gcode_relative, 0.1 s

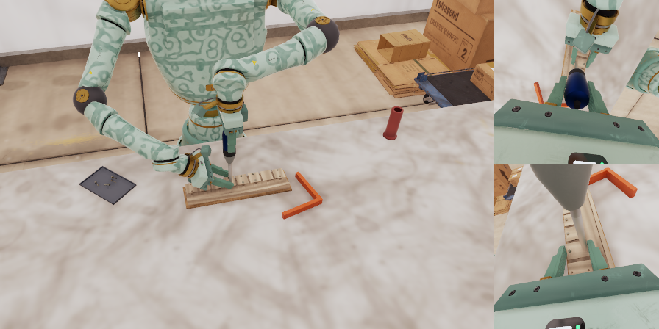R 472 -22 794, -1 81 -59, 100 1 0, 40. L 486 -13 949, 0 -3 -100, -100 -1 0, 37. Base. Camera 1365 -165 1711, -71 16 -69, 22 98 0

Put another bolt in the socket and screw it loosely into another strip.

T1 G91 G1 X0.0 Y0.0 Z0.0 A0.0 B0.0 C0.0 S0.4
T2 G91 G1 X0.1 Y0.4 Z4.5 A0.0 B0.0 C0.0 S27.0
